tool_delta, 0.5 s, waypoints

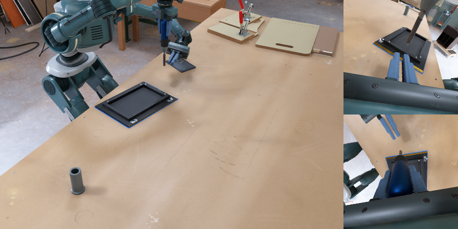R -19 711 1660, -1 100 -1, 78 0 -62, 35. L 14 890 1713, -35 23 -91, -94 -12 34, 7. Base. Camera 991, 1 58 82, 100 -2 0

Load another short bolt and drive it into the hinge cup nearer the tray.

R428569526500500500465 L496460468541493449501 B500500500
